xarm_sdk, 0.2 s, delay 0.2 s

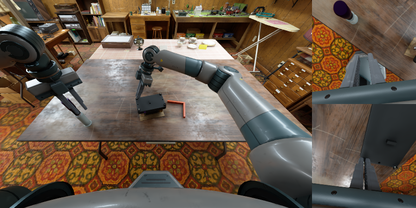R 591 113 903, -12 35 -93, -95 -32 0, 4. L 407 331 1008, 0 0 -100, 70 -71 0, 22. Base. Head 0 50. Camera 132 2 1369, 64 0 -77, 0 -100 0
right.set_servo_cartesian([591.2, 112.8, 903.4, 179.8, 21.9, -71.5])
right.set_gripper_position(30)
left.set_servo_cartesian([407.3, 331.5, 1008.0, -179.8, -0.1, 44.7])
left.set_gripper_position(147)
base.move(0.0, 0.0, 0.0)
head.move(-0.1, 49.9)

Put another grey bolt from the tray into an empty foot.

right.set_servo_cartesian([592.9, 111.9, 902.2, 179.7, 21.9, -71.5])
right.set_gripper_position(0)
left.set_servo_cartesian([407.4, 331.4, 1008.0, -179.8, -0.1, 44.7])
base.move(0.0, 0.2, 0.0)
head.move(0.0, 50.0)
